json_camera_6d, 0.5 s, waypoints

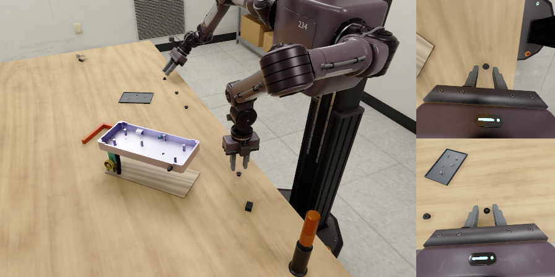R -215 -345 1687, -65 74 19, -41 -55 73, 32. L 104 92 1108, 0 80 60, 97 -15 20, 32. Base. Camera 782, 0 -80 -60
{"right": {"position": [-0.215, -0.345, 1.687], "rotation": [-0.642, -0.392, -0.659, -0.411, -0.550, 0.727], "gripper": 0.032}, "left": {"position": [0.104, 0.092, 1.108], "rotation": [-0.252, -0.582, 0.773, 0.968, -0.148, 0.204], "gripper": 0.032}, "base": [0.000, 0.000, 0.000]}

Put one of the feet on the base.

{"right": {"position": [-0.225, -0.323, 1.699], "rotation": [-0.643, -0.386, -0.661, -0.414, -0.551, 0.725], "gripper": 0.030}, "left": {"position": [0.104, 0.092, 1.108], "rotation": [-0.252, -0.582, 0.773, 0.968, -0.148, 0.203], "gripper": 0.032}, "base": [0.000, 0.000, 0.000]}
